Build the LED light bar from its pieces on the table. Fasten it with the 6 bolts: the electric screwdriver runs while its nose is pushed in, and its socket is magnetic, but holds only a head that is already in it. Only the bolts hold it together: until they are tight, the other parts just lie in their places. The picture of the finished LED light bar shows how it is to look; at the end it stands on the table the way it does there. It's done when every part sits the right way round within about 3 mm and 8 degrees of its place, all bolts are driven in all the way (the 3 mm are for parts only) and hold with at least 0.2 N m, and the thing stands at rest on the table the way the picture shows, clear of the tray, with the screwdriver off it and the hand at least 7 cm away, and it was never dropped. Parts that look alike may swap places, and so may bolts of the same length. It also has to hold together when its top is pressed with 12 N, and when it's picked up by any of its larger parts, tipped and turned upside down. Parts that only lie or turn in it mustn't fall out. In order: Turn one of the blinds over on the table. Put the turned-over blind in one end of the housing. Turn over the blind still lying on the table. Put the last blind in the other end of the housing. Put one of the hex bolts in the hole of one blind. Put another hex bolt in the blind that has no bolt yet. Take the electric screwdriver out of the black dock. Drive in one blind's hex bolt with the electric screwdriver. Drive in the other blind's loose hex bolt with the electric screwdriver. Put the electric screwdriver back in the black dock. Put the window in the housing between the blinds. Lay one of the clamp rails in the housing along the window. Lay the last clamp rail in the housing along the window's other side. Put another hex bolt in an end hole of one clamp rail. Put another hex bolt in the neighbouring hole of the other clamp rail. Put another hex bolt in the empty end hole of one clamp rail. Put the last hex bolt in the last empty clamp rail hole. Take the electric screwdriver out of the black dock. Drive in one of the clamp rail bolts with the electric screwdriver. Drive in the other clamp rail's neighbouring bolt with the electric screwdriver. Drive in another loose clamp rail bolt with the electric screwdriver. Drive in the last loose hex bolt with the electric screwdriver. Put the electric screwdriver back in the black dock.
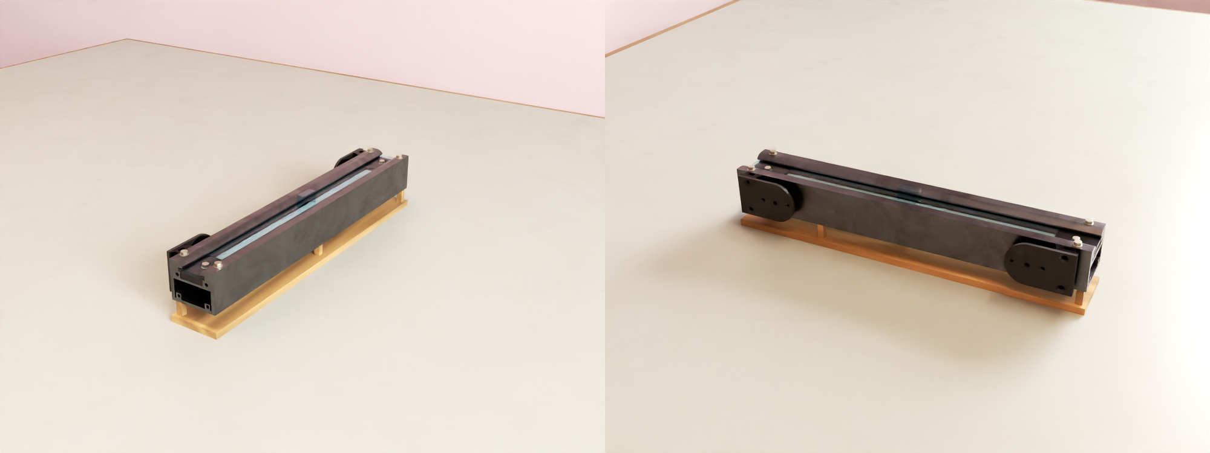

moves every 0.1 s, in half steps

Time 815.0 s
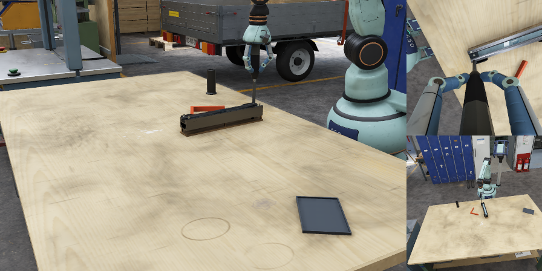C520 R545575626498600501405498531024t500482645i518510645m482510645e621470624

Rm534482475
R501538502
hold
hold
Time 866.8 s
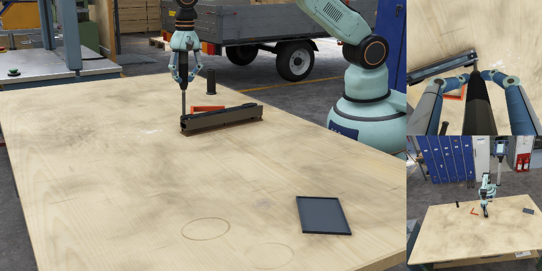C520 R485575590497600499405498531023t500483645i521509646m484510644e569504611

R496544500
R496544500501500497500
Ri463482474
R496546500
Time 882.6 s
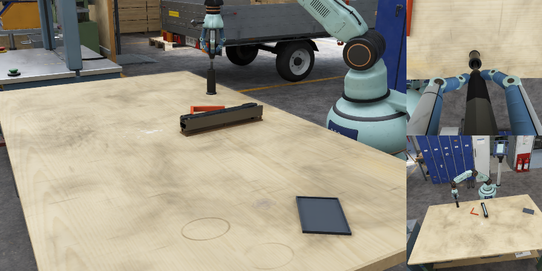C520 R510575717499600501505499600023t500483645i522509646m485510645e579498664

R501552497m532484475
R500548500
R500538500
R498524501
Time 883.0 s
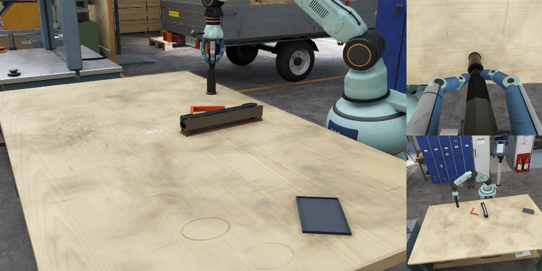C520 R510585717499600501505499600023t500483645i522509646m485510645e577500664

R499516498
R499514498
R500516500
R500516500
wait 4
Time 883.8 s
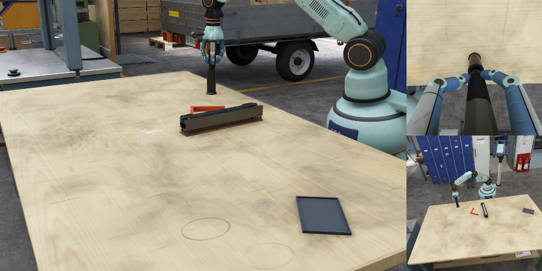C520 R510585717498600502505498600023t500484645i522509646m485510644e577501664

hold
R500502500
R500484500
R500478500
Ri461482471
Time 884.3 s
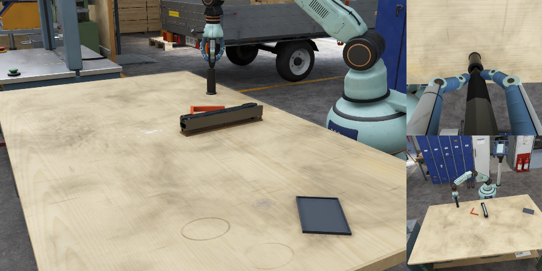C520 R510582717499600501505499600023t500484645i522509646m485511644e577500664

R502494499
hold
hold
hold
hold
hold
hold
hold
hold
hold
hold
hold
hold
hold
hold
hold
Rm532483476
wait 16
Rm532484476
Rt501525486
Rt501525486
hold
Rt501525485
Rt501525485
Rt501525485
Rt501525485
Rt501525485
Rt501525485
Rt501525485
Rt501525485
Rt501525485
Rt501525485
Rt501525485
Rt501525485
Rt501525485
Rt501525485
Rt501525485
Rt501525485
Rt501525485
Rt501525485
Rt501525485
Rt501525485
Rt501524485
Rt501524485
Rt501525485i460482470
R500502500t501525485
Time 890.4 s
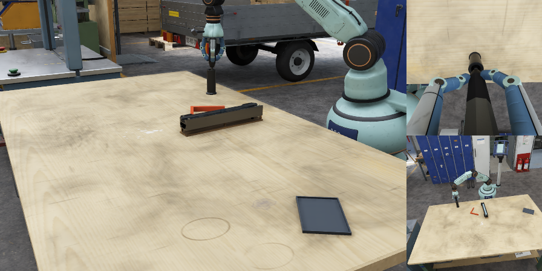C520 R510582717499600501505499600023t500484645i522509646m485511645e577500664

R500506500t501524485
R498508501t501524485
R499510503t501524485
R501510502t501524485
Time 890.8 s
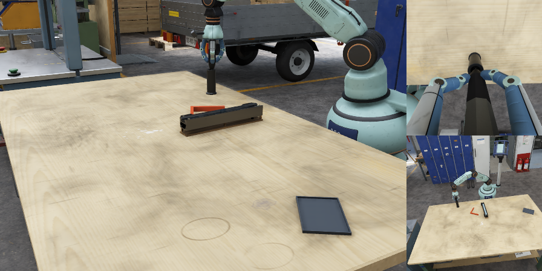C520 R510584717499600501505499600023t500484645i522509646m485511645e577501664

R500508500t501524485
R500498500t501524485
Rt501524486
Rt501524486
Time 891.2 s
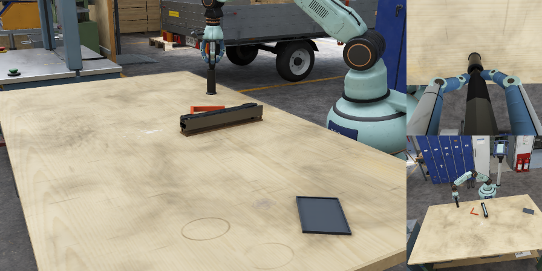C520 R510585717499600501505499600023t500484645i522509646m485511645e577501665

Rt501524486
Rt501524485
Rt501524485
Rt501524485
Rt501524485
Rt501524485
Rt501524485
Rt501524486
Rt501524486
Rt501524485
Rt501524485
Rt501524485
Rt501524486
Rt501524486
Rt501524486
Rt501524485
Rt501524485
Rt501524486
Rt501524486
Rt501524486
Rt501524486
Rt501524486
Rt501524486
Rt501524486
Rt501524486
Rt501524486
Rt501524486
Rt501524486
Rt501524486
Rt501524486
Rt501524486
Rt501524486
Rt501524486
Rt501524486
Rt501524486
Rt501524486
Rt501524486
Rt501524486
Rt501524486
Rt501524486
Rt501524486
Rt501524486
Rt501524486
Rt501524486
Rt501524486
Rt501524486
Rt501524486
Rt501524486m531484477
Rt501524486
Rt501524486
Rt501524486
Rt501524486
Rt501524486
Rt501524486
Rt501524486
Rt501524486
Rt501524486
Rt501524486
Rt501524486
Rt501524486
Rt501524486
Rt501524486
R499496498t501524486
R498494494t501524486
Rt501524486
Rt501524486
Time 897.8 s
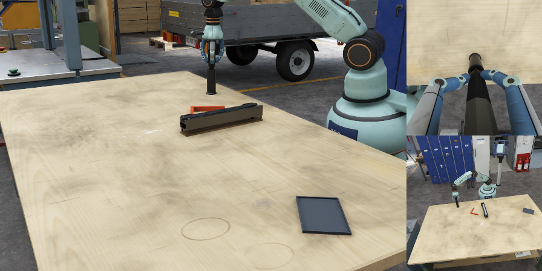C520 R509584716499600501505499600023t500484645i522509646m485511645e577500664

R501500502t501524486
R501504502t501524486
R500506500t501524486
R500504500t501524486
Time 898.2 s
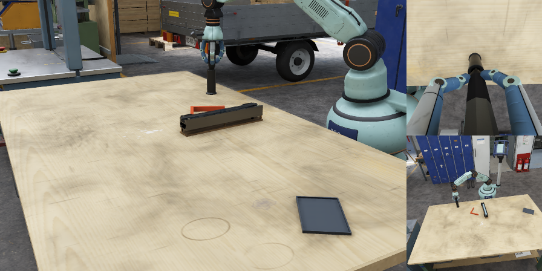C520 R509585716499600501505499600023t500484645i522509646m485511645e577501664

R501504502t501524486
R501504502t501524486
R500504500t501524486m531485477
R500504500t501524486
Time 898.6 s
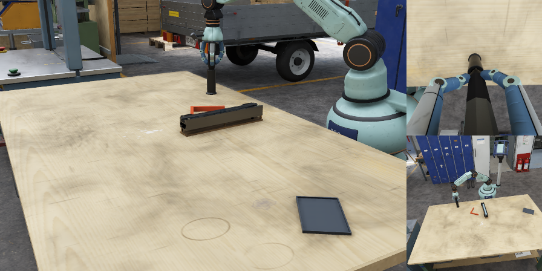C520 R509586717498600501505499600023t500484645i522509646m485510645e576501665

R500504500t501524486
R501504502t501524486
R501504502t501524486
R500498500t501524486
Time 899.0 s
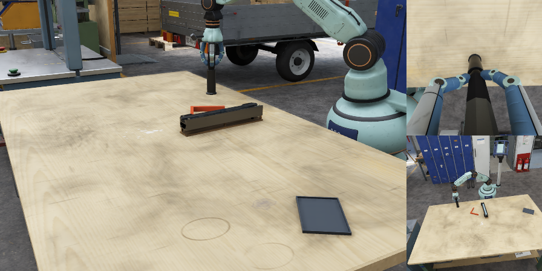C520 R509587716499600501505499600023t500484645i522509646m485510645e576501665

Rt501524486
Rt501524486
Rt501524486
Rt501524486
Rt501524486
Rt501524486
R503500501t501514493i475489486m519491489
Rt500501499i497499499m502499499
Rt500498500i501501500m498501500
R501498502t500496500i502502500m497502500
Rt500490500i506505500m492505500
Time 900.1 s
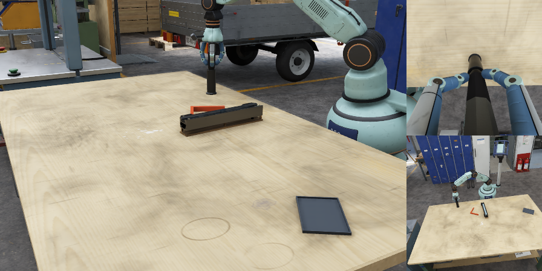C520 R509587717498600501505499600029t500480646i525510647m483511645e576501665

Rt500476500i515512499m481510501
Rt500480501i512510500m484508502
Rt500489500i506506500m489505501
Rt500498500
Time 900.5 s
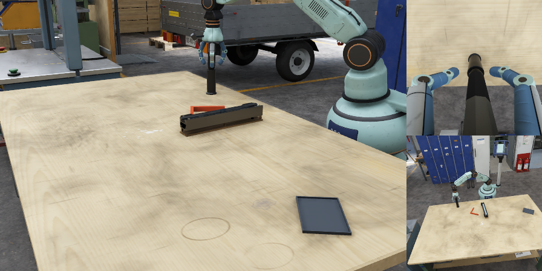C520 R509587717499600501505499600065t500459646i537520646m467520647e576501665

hold
Rm499500500
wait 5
R500486500
R499468498
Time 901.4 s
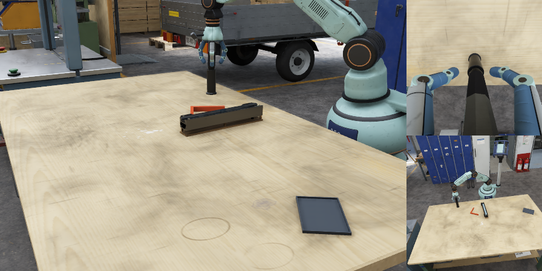C520 R509585717499600501505499600066t500459646i536520647m465520646e576501665

R499442498
R500420500
R499410503
R499416503
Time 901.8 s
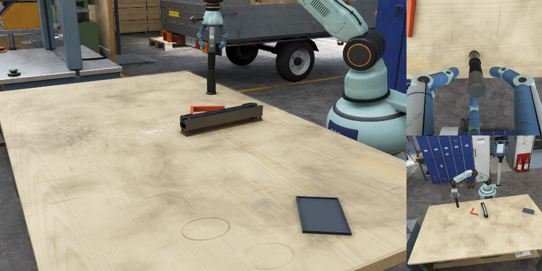C520 R509568717498600501505499600066t500459646i536520647m465520646e579498664

R500434500
R502456499
R500476500
hold
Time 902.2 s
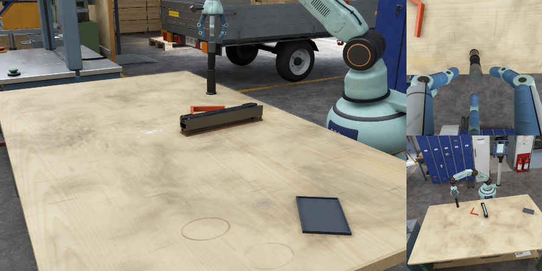C520 R509559717498600501505499600066t500459646i536520647m465520646e580497664

hold
hold
hold
hold
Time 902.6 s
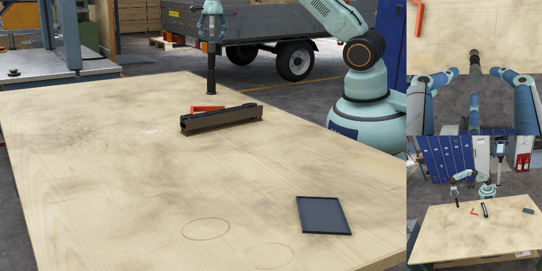C520 R509559717499600501505499600066t500459646i536520647m465520646e580498664

hold
hold
hold
hold
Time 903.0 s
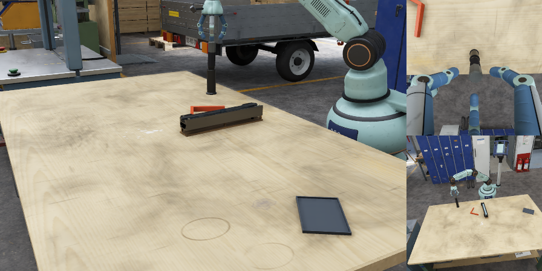C520 R509559717499600501505499600066t500459646i536520647m465520646e580498664

done
